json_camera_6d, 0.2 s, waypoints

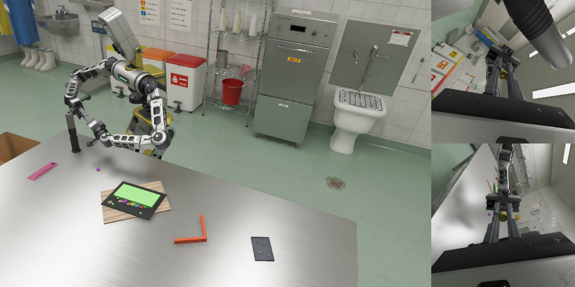R -717 -147 1637, 68 55 -49, 4 -69 -72, 17. L -700 -131 1624, -68 -55 49, -19 -52 -83, 19. Base. Camera 986, 9 -84 -53
{"right": {"position": [-0.717, -0.147, 1.637], "rotation": [0.733, -0.471, 0.490, 0.037, -0.691, -0.721], "gripper": 0.017}, "left": {"position": [-0.700, -0.131, 1.624], "rotation": [-0.711, 0.657, -0.251, -0.187, -0.521, -0.833], "gripper": 0.019}, "base": [0.000, 0.000, 0.000]}

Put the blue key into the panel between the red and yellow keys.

{"right": {"position": [-0.717, -0.147, 1.637], "rotation": [0.733, -0.472, 0.490, 0.037, -0.691, -0.722], "gripper": 0.031}, "left": {"position": [-0.700, -0.131, 1.624], "rotation": [-0.710, 0.657, -0.252, -0.186, -0.520, -0.834], "gripper": 0.009}, "base": [0.000, 0.000, 0.000]}
